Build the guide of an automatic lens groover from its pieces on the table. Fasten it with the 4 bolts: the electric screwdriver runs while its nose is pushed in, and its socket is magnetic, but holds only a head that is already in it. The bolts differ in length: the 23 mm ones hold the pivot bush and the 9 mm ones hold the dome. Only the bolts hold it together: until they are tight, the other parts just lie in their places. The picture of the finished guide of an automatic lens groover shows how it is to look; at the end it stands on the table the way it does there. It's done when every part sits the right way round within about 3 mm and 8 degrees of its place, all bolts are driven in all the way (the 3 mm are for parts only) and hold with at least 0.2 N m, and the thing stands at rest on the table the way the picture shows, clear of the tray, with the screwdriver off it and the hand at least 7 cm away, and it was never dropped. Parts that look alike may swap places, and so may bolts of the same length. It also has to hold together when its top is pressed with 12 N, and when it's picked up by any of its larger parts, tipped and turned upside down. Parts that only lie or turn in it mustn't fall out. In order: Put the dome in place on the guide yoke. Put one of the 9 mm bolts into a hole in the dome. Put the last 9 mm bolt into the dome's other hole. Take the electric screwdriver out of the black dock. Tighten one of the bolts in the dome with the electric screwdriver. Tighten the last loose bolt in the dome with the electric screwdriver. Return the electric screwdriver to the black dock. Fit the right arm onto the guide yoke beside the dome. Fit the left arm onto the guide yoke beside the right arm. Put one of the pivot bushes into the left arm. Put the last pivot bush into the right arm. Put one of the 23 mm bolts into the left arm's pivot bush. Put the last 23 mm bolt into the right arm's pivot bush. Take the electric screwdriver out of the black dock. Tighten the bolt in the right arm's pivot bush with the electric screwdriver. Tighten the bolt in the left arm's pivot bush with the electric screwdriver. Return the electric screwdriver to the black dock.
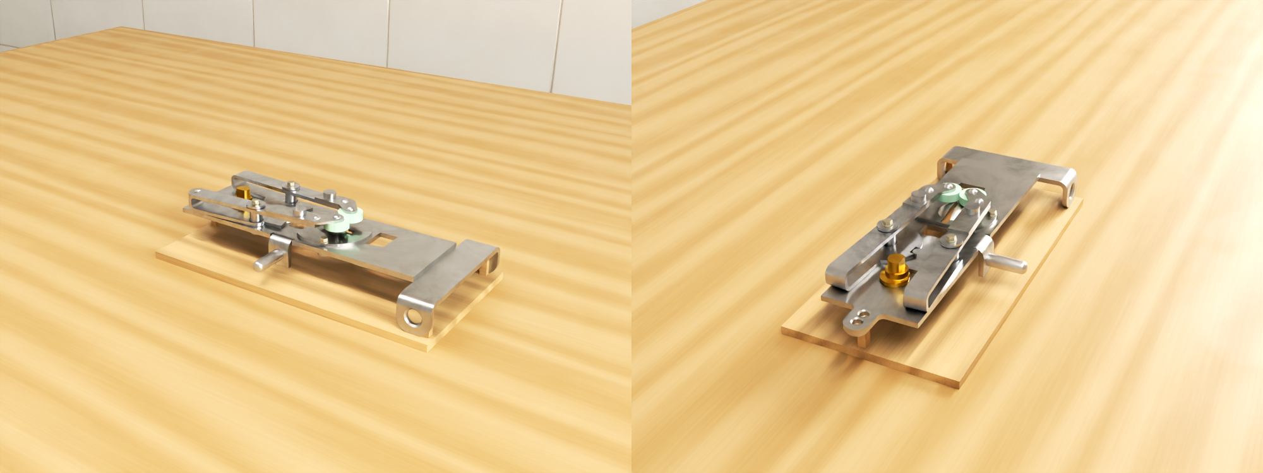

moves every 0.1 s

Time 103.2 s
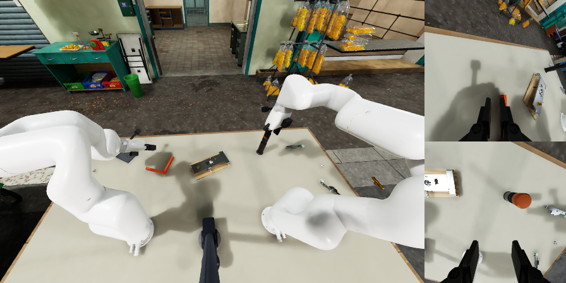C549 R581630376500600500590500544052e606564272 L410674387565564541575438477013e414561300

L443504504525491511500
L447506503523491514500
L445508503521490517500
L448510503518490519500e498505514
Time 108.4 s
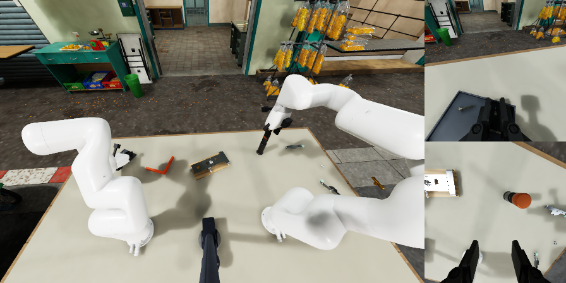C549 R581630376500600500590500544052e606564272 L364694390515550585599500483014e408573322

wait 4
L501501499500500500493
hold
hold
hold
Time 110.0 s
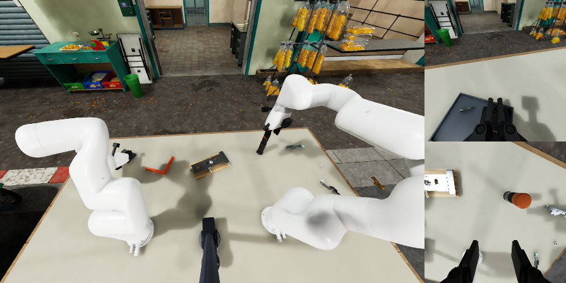C549 R581630376500600500590500544052e606564272 L364690390515550585599500483006e408571319

hold
hold
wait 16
L501499500
L501496500499501500500
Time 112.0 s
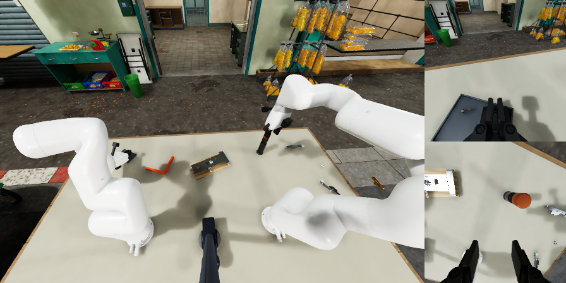C549 R581630376500600500590500544052e606564272 L364690390515550585599500483006e409570318

L504491499499503500500
L509485498497506499500
L518483497494511498500
L527480496492517497500
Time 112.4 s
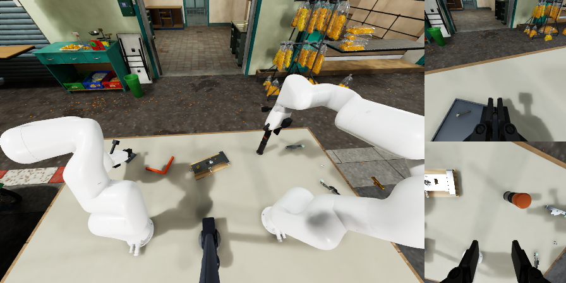C549 R581630376500600500590500544052e606564272 L368684389523553582597498475006e410567312

L534482493490521497500
L539483492489524497500
L543486491488525498500
L546489491488526499500
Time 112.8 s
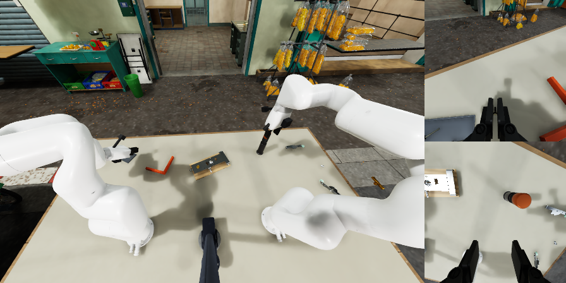C549 R581630376500600500590500544052e606564272 L383678386548563562584489447006e411563303

L548491490487527500500
L548492490487528502500
L549493490488528504500
L549494489489527505500
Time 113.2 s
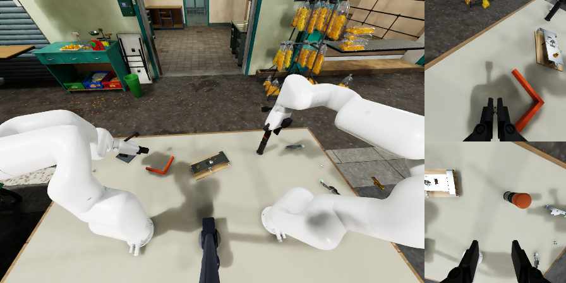C549 R581630376500600500590500544052e606564272 L403674382563572529559479422006e413561299

L549495488489527507500
L548495490490526509500
L550495492492527510500
L549498491494526511500
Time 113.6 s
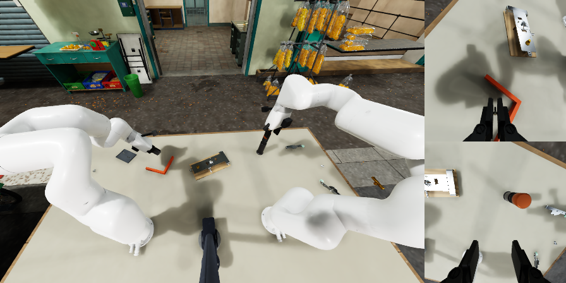C549 R581630376500600500590500544052e606564272 L422672378558581496531473409006e417561299

L551498490495527512500
L550499489497526514500
L549499490499525514500
L552500489501525514500
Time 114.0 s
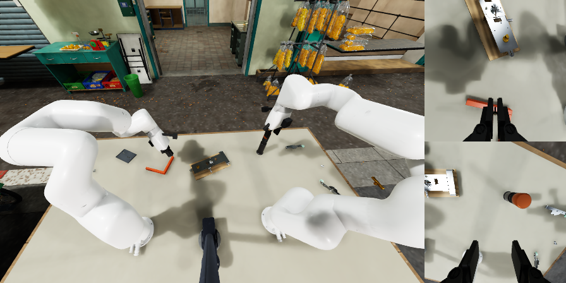C549 R581630376500600500590500544052e606564272 L443672374536589474500472404006e422561298

L550501490503525514500
L553502491506525514500
L552503493508524513500
L551503493509524512500e521503498
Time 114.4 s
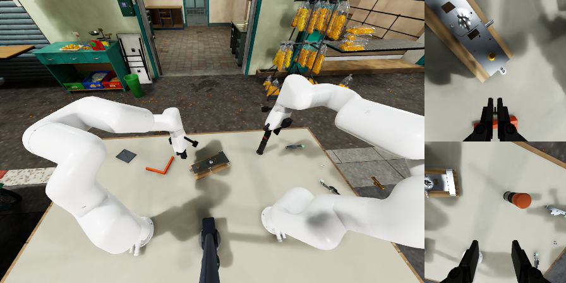C549 R581630376500600500590500544052e606564272 L464672370508596473472476407006e429562299

L552503493511525511500
L550505492513524510500
L551505493515524508500
L551506491515524506500
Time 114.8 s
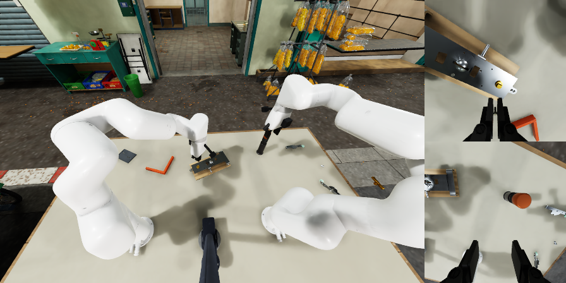C549 R581630376500600500590500544052e606564272 L485674367487599491444485419006e437563297

L547506494515522505500
L545509493515521504500
L539512494513518502500
L529515496510513501500
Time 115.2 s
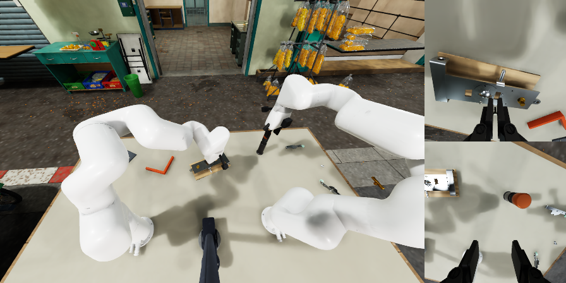C549 R581630376500600500590500544052e606564272 L504678365483597515423496436006e444565296

L519516498507509501500
L508516499
L502513500
L499509501
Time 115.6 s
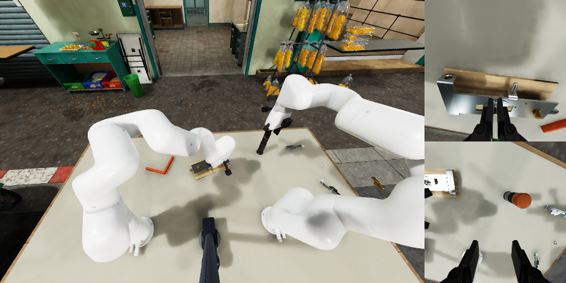C549 R581630376500600500590500544052e606564272 L509683364483596522418499443006e448567298

L500506500
hold
L499501500
hold
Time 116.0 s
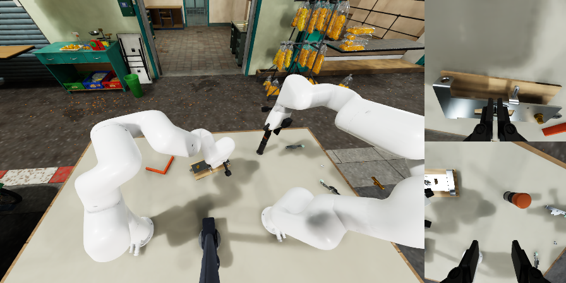C549 R581630376500600500590500544052e606564272 L509685364483596522418499442006e449568298

hold
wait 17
L500501500
L500502500
L499503500
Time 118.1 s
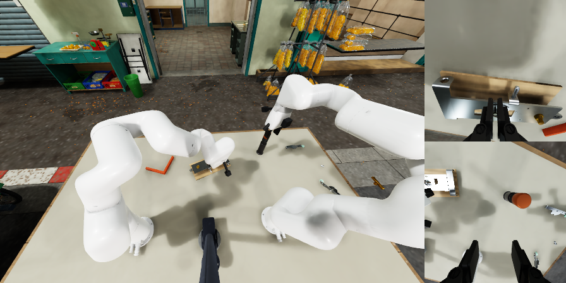C549 R581630376500600500590500544052e606564272 L509686364483596522418499442006e449568298

L499503500
hold
hold
L500501501
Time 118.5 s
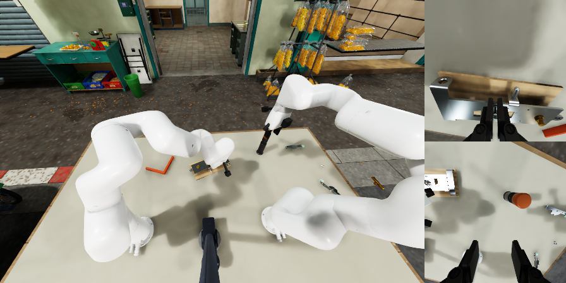C549 R581630376500600500590500544052e606564272 L508686364483596522418499442006e449568298

hold
L500500500
hold
hold
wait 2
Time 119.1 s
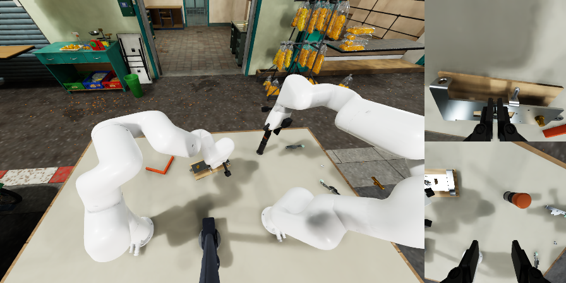C549 R581630376500600500590500544052e606564272 L508686364483596522418499442006e449568298

hold
L500501500
L500502501
L500503501
hold
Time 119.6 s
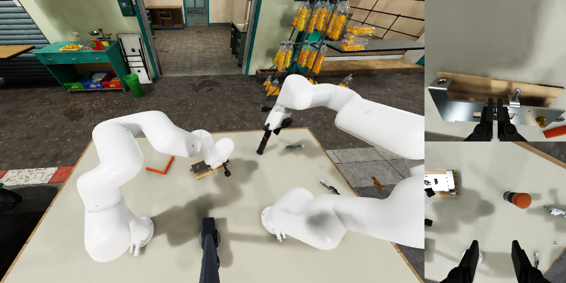C549 R581630376500600500590500544052e606564272 L508687364483596522418499442006e450568299

hold
hold
hold
hold
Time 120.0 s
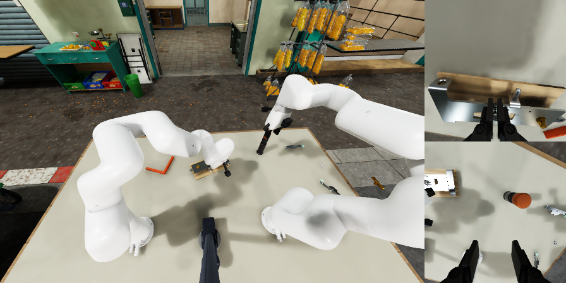C549 R581630376500600500590500544052e606564272 L508687365483596522418499442006e450568299

hold
hold
hold
L500500500500500500507
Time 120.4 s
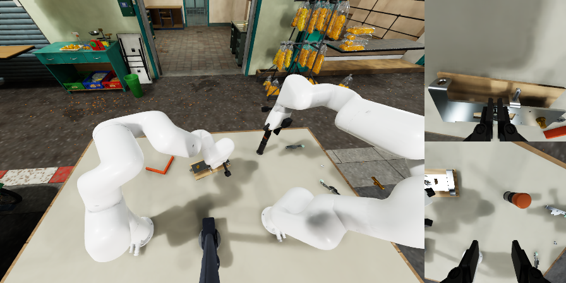C549 R581630376500600500590500544052e606564272 L508687365483596522418499442006e450568299

hold
hold
hold
hold
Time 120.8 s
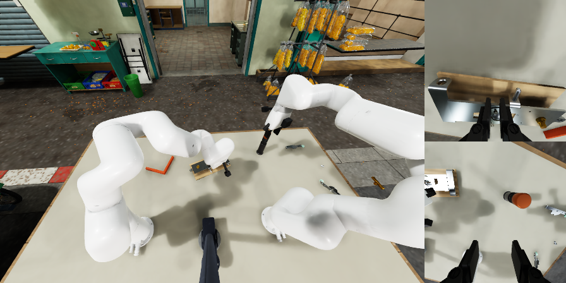C549 R581630376500600500590500544052e606564272 L508687365483596522418499442013e450568299

hold
hold
hold
hold
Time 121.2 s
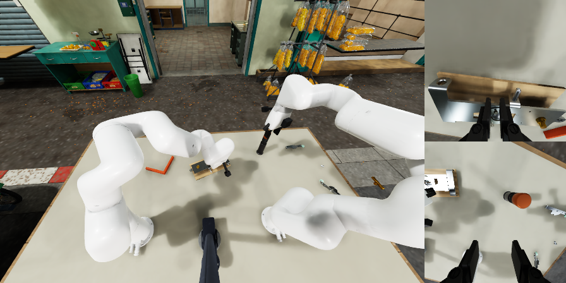C549 R581630376500600500590500544052e606564272 L508687365483596522418499442013e450568299

hold
hold
hold
hold
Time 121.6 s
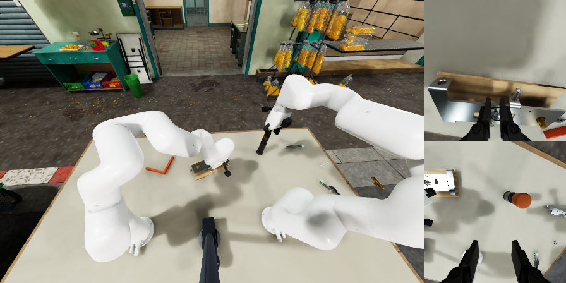C549 R581630376500600500590500544052e606564272 L508687365483596522418499442013e450568299

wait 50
R500500501
R502499505 L500496500
R504498511500500500505 L499491500
R506500519 L497483500500498499500
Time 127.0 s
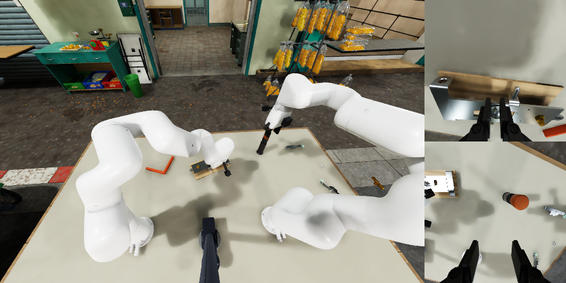C549 R581630378500600500590500544052e605564274 L508686365483596522418499442013e449568298

R508505526500499499500 L492477501500495498500
R511511530 L485469502500492497500
R511516532 L477464502500488496500
R511524530501499500500 L468461502500484495500
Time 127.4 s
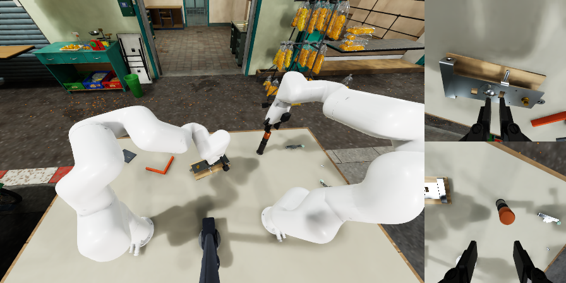C549 R585634390501600500590499545057e598560285 L503674365485597521425503434013e440563294

R508531524 L461464502499481494500
R507537516 L455467503499479494500
R503539509 L451471504498479494500
R502537504 L449478504498480495500
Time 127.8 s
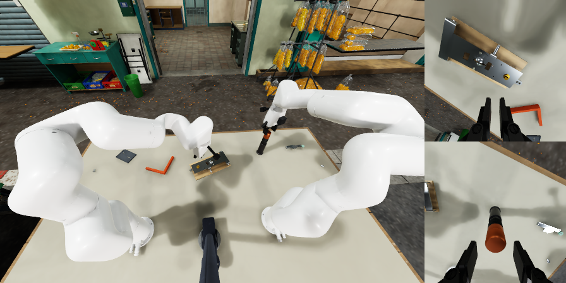C549 R588647398501600500589499545057e591559294 L485660366489598516446508416013e424559286

R500535501 L446481506498479495500
R500529500 L446486504498479495500e467500483
R500523499 L446489503498479495500
R500516499 L444492502497478495500
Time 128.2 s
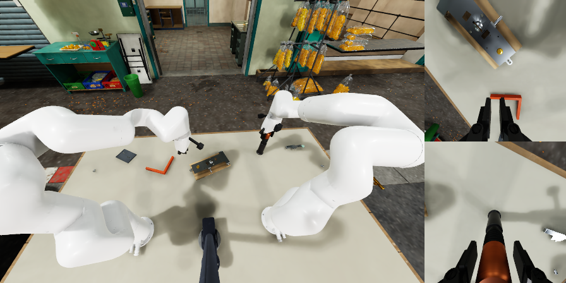C549 R588660398501600500589499546057e587558299 L463653368493599511475509404013e410558278

R500511499 L445494502497479496500
R500505500 L444496504497479496500
L444498504497479497500
L444500504497479497500
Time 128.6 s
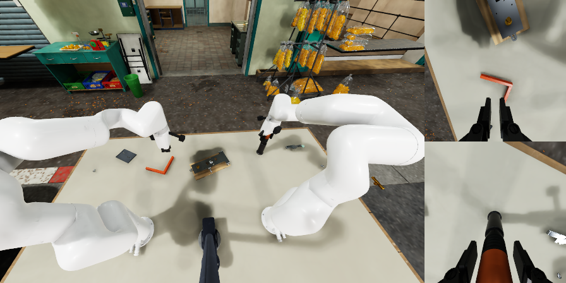C549 R588663398501600500589499545057e587559300 L442652369496600506502506400013e403560271

L448501504497481497500
L452502504497482498500
L462502504498486498500
L474502502498490499500
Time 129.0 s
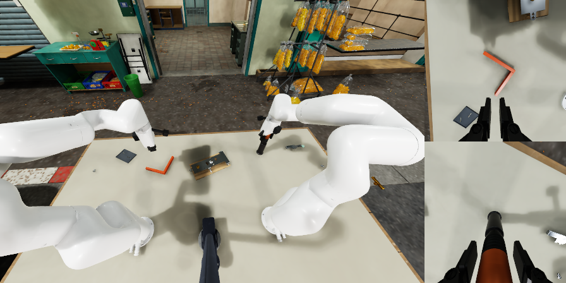C549 R588662398501600501589499545057e587559300 L420652370500600501530501405013e402560269

L482501501499493500500
L491501500
L496501500
hold
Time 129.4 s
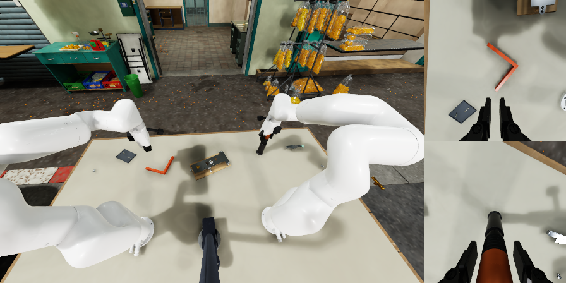C549 R588662398501600501589499545057e587559300 L415653370500600500536500407013e403560269

hold
hold
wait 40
R500500500500500500463
hold
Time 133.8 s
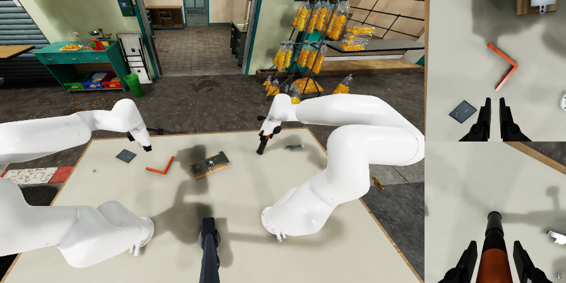C549 R588662398501600501589499545056e587559300 L415653371499600500536500407013e403560269

hold
hold
hold
hold
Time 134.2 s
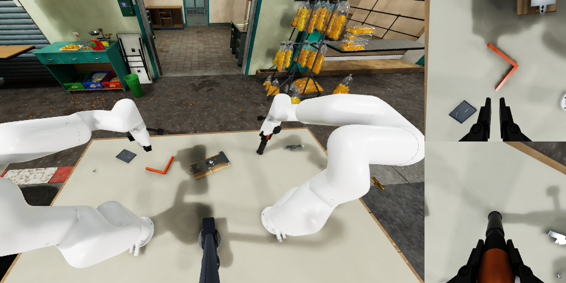C549 R588662398501600501589499546036e587559300 L415653371499600500536500407013e403560269

hold
hold
R501498501500500499500
R500493501
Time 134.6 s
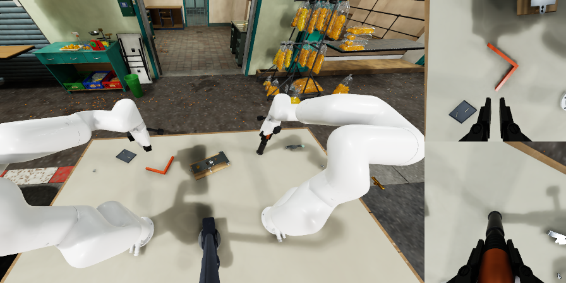C549 R588662398501600500589499546036e587559300 L415653370499600500536500407013e403560269

R500485501
R500475502
R500467501
R500463501
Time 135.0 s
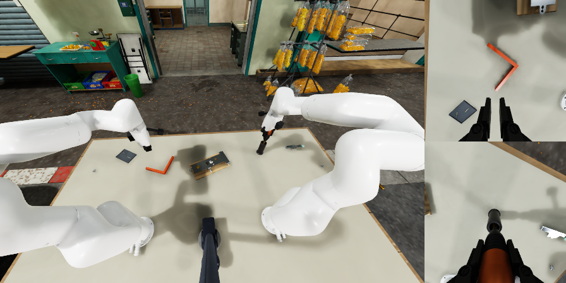C549 R588652398501600501589498546036e589558296 L415653370500600500536500407013e403560269

R499460501e511501490
R497461500
R492464497
R483469494
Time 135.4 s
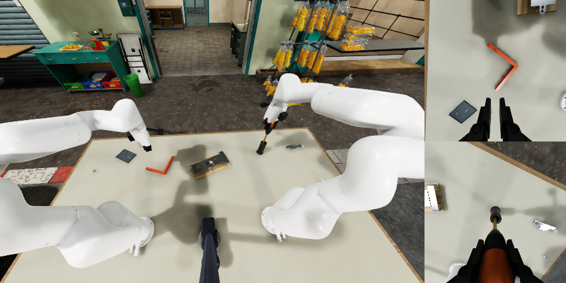C549 R587638398501600501589499545036e593559292 L415653371500600500536500407013e403560269

R472475489
R461481484501500500500
R453487481
R451493480
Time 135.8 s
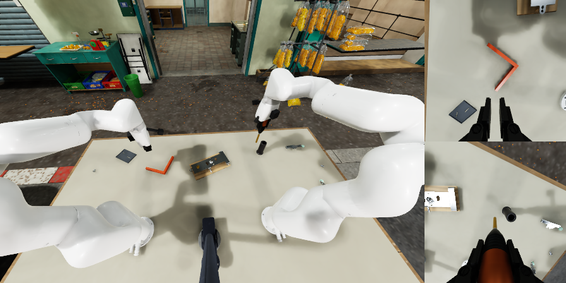C549 R570630391501600502589498545036e596559287 L415653371500600500536500407013e403560269

R448496479
R448497479501500501500
R448500479e503501499
R447504479501499500500
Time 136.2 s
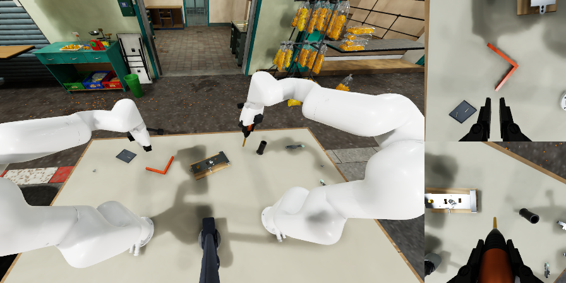C549 R548630382501600503589498545036e597560285 L415653371499600500536500407013e403560269

R448507479501499500500
R450508480
R450509480
R448513479501500500500
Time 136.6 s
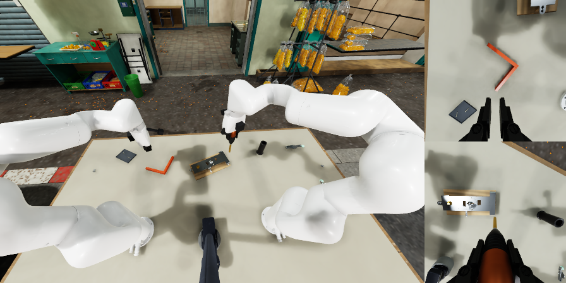C549 R527634373501600504589497546036e593559287 L415653370499600500536500407013e403560269

R450517479
R456520480501500500500
R464521485501500501500
R472522488
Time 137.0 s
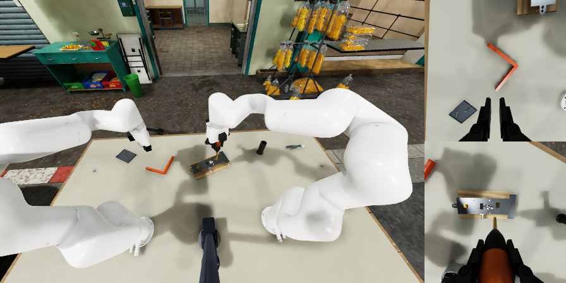C549 R511641366501600505589496546036e586558291 L415653371499600500536500407013e403560269

R484517494
R492511497
R497504499
R500502500
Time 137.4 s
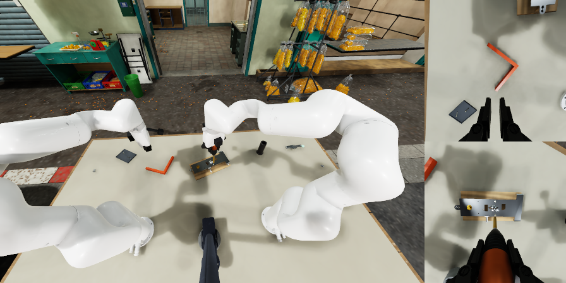C549 R506647364501600505589497546036e583558293 L415653370499600500536500407013e403560269

hold
hold
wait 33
R500501500
R500504501
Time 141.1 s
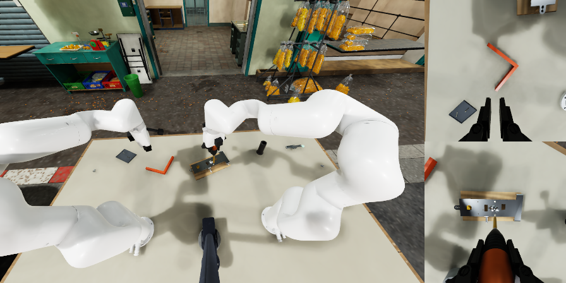C549 R506647364501600506589497546036e583558293 L415653371499600500536500407013e403560269

R500509501
R500512502
R500512501
R500508501
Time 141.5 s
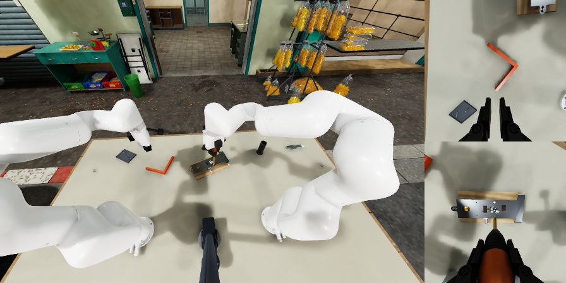C549 R507652365501600505589497546036e582558294 L415653370499600500536500407013e403560269

R500504501
hold
hold
R500500500
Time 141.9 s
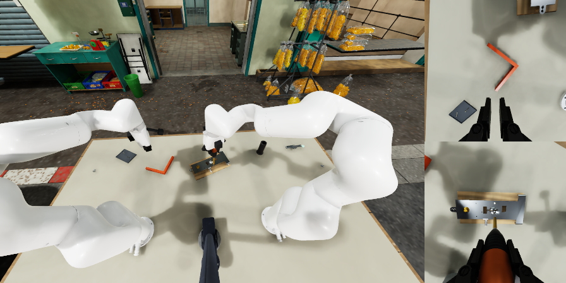C549 R506653365501600505589497546036e581558294 L415653371499600500536500407013e403560269

hold
hold
hold
hold
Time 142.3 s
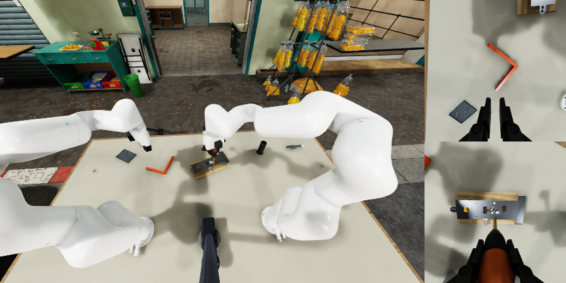C549 R506653365501600505589497546036e581558294 L415653371499600500536500407013e403560269

hold
hold
hold
hold
R500502500
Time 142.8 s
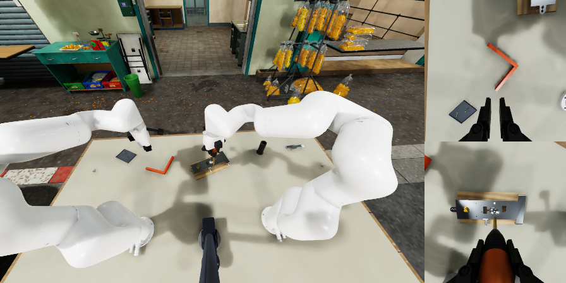C549 R506653365501600505589497546036e581558294 L415653371499600500536500407013e403560269

R501503499
R501503499
R501503499
R501503499
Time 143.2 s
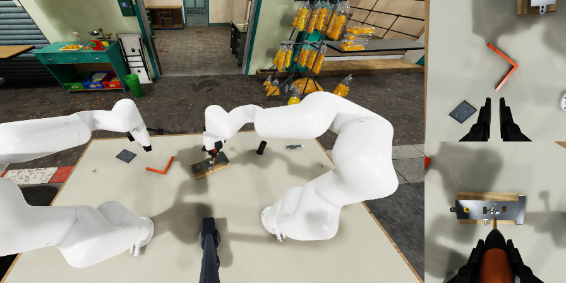C549 R506654365500600506589497546036e581558294 L415653371499600500536500407013e403560269

R501504499
hold
R501504499
R501504499
